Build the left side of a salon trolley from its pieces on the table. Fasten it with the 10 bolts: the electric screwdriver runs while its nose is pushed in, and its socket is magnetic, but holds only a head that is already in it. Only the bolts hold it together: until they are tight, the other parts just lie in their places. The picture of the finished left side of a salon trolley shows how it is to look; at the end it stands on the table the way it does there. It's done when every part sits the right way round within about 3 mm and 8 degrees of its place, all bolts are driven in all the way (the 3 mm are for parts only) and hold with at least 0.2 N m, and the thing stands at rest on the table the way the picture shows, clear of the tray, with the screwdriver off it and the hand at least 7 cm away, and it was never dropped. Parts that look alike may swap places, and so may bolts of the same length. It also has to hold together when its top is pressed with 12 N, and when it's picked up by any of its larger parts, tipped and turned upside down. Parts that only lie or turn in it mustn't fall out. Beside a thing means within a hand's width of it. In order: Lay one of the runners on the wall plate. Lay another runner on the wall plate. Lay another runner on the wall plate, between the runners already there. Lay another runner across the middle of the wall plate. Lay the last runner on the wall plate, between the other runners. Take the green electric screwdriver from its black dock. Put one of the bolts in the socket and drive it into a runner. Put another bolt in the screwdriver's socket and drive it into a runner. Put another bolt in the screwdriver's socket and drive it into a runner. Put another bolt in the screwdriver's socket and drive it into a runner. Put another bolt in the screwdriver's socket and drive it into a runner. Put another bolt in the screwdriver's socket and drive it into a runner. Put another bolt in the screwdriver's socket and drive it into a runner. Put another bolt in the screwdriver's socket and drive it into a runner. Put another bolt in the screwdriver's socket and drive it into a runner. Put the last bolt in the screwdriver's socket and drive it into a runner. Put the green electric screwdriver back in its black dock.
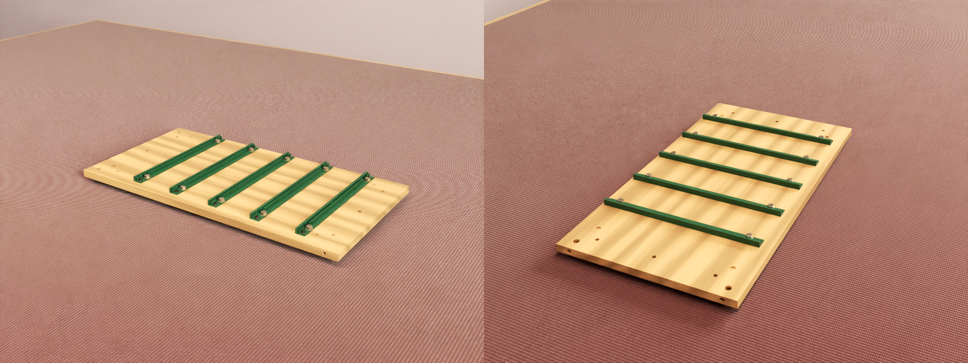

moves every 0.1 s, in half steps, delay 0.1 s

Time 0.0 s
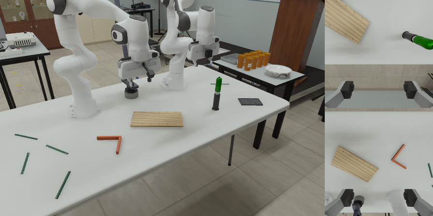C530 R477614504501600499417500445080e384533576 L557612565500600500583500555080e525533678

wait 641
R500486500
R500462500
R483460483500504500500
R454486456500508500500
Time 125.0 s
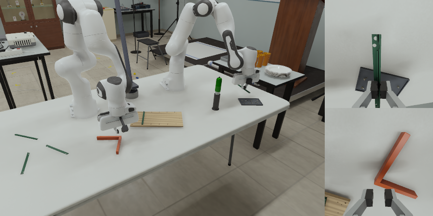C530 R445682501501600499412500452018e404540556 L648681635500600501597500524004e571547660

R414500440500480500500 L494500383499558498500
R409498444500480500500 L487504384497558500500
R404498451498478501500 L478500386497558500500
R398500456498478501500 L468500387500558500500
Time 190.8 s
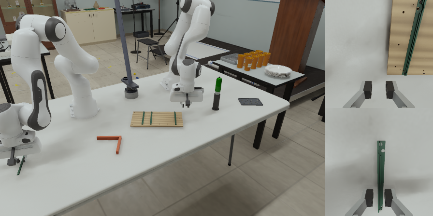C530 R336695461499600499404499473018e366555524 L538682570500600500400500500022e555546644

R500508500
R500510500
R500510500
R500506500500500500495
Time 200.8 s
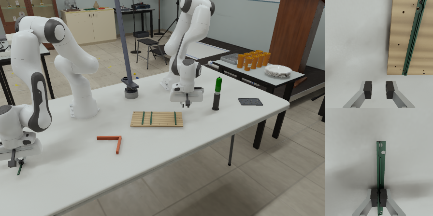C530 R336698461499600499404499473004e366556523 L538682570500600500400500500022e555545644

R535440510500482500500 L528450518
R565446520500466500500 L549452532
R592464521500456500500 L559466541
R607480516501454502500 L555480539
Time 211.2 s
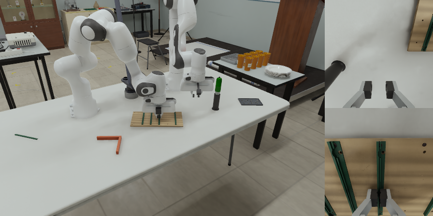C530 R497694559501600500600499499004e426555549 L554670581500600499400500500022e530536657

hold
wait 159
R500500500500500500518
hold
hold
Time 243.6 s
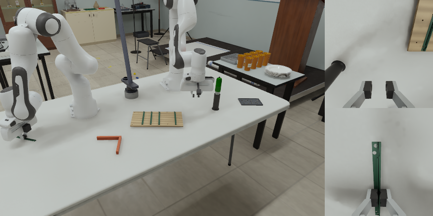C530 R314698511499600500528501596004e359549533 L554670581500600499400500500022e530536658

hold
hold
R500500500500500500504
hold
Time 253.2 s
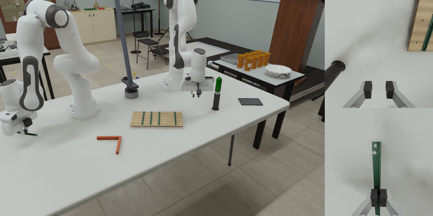C530 R320686507499600499521501598004e367542543 L554670581500600499400500500022e530536658

R582496424502476499500
R586498425500474500500
R591498431500474500500
R597498435499474498500
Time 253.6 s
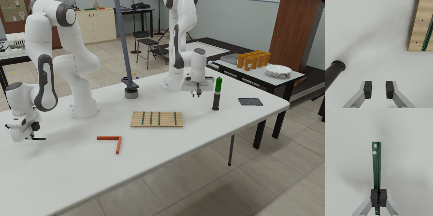C530 R338685492499600500503500600004e375541543 L554670581500600499400500500022e530536657

R602496444499476498500
R603496451499476498500
R608498460499476498500
R612502467500474500500
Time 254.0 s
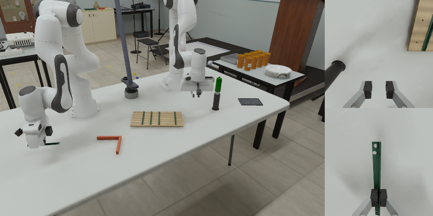C530 R359684480500600500485500599004e382542542 L554670581500600499400500500022e530536657

R617500473500474500500
R617500476499476498500
R616498481499476498500
R616498484500474500500
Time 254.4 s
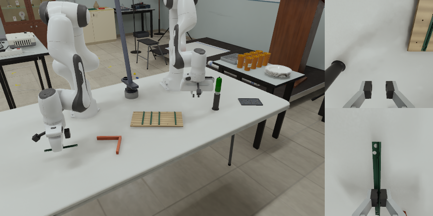C530 R383685474500600499468500595004e390543541 L554670581500600499400500500022e530536657

R617496491500474500500
R616498500499476498500
R615496511499476498500
R615496520500476500500
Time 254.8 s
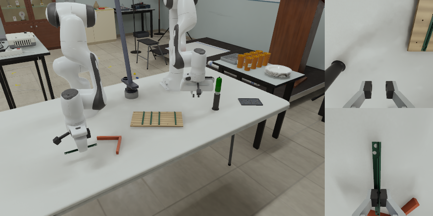C530 R408684473500600499451501587004e397544542 L554670581500600499400500500022e530536658

R613496527502474499500
R611496534500474497500
R608496536499476498500
R606498540500476500500
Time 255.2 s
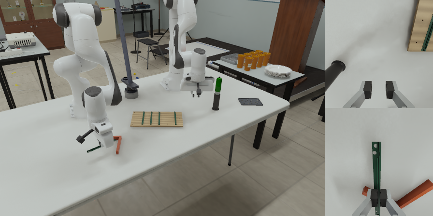C530 R431683479500600499436501577004e403544545 L554670581500600499400500500022e530536658

R600502546500476500500
R600500548499474498500
R598500555502474499500
R596500562502476499500
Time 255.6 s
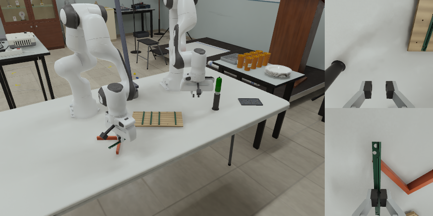C530 R453683488500600499423501564004e410545549 L554670581500600499400500500022e530536657

R591498569500476500500
R582496577499476498500
R578496581499476498500
R576500582502476499500
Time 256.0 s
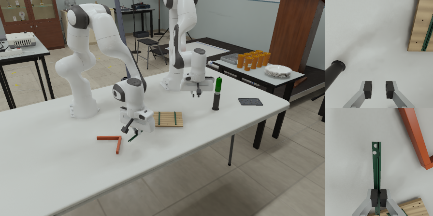C530 R471683503500600499413501550004e415546554 L554670581500600499400500500022e530536657

R576500585502474499500
R572502586500474500500
R569500591500476500500
R562500597500476500500
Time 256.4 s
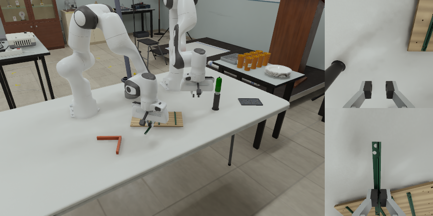C530 R487683521500600499406501534004e419547559 L554670581500600499400500500022e530536658

R558498601502474499500
R554496602502476499500
R551496602500476500500
R548496601500476500500
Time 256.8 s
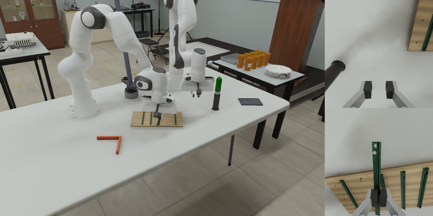C530 R499683542501600500401501517004e423548565 L554670581500600499400500500022e530536657

R542510585500478500500
R535530562502480499500
R523544533502488499500
R512546514
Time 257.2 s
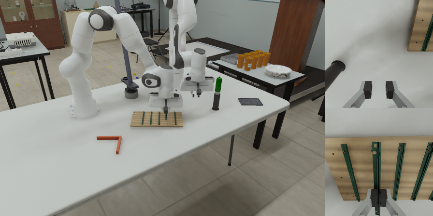C530 R508686558500600500400500501004e428551569 L554670581500600499400500500022e530536657

R503532500
hold
hold
R500500500
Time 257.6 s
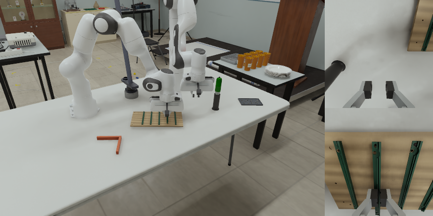C530 R509691559501600500400501501004e433555569 L554670581500600499400500500022e530536658

hold
R500500500500498500500
hold
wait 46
R500506500498502501500
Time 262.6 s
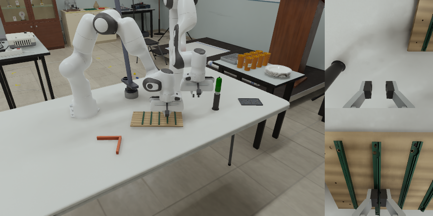C530 R509691559501600500400501500004e433555569 L554670581500600499400500500022e530536658

R500512500
R500512503497502500500
R500508500
R500508500
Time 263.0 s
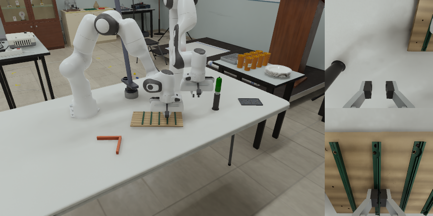C530 R509693559501600499400501501004e434556570 L554670581500600499400500500022e530536658

R500508500
hold
R500504500
hold
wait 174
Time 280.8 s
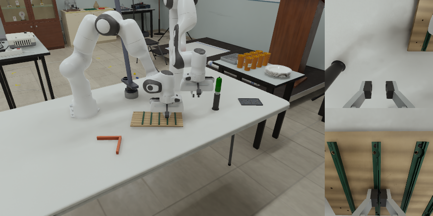C530 R509694559501600499400501501004e435556570 L554670581500600499400500500022e530536658

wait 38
R500502500500500500518
hold
hold
hold
hold
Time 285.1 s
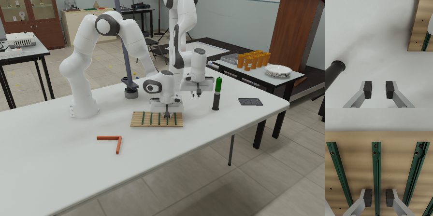C530 R509694559501600499400501501022e435557570 L554670581500600499400500500022e530536658

L499494498500494500500
L500484497500484500500e461500504
L500470494500472500500
L503458492501460502500
